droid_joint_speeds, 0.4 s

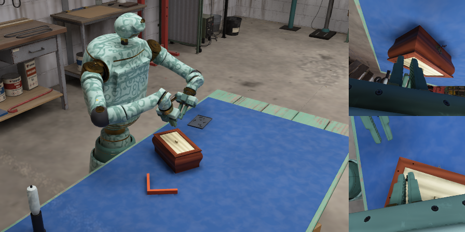R joints 78 42 -70 110 115 -87 -2, 475 -86 153, 0 50 -86, 100 0 0, 6. L joints 60 33 -55 114 104 -85 6, 444 14 145, 0 -67 -74, 100 6 -6, 14. Torso joints 259. Base. Camera 1428 -1550 1087, -48 75 -45, 83 55 2

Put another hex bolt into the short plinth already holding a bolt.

[0.34, -0.15, -0.21, -0.69, 0.23, -0.62, -0.16, 1.00, 0.18, 0.49, -0.19, 0.19, 0.21, -0.32, 0.77, 0.88, 0.000, 0.000, 0.000, 0.000]
